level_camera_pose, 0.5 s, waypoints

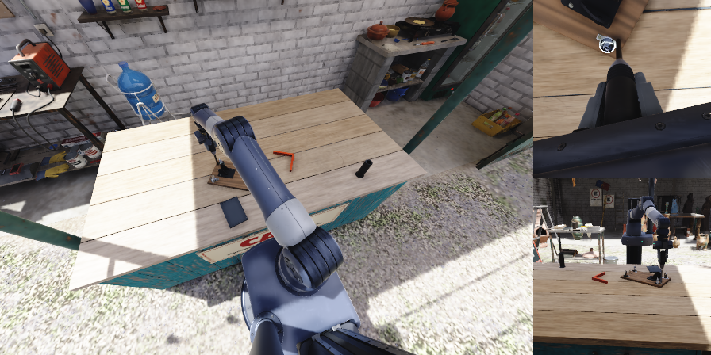R -289 678 665, -9 99 13, -84 0 -55, 32. Base. Camera 1604, 0 82 57, 100 0 0
R428669416491599513416500445032 B500500500

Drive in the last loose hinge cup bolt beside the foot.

R428669417491599513416500445000
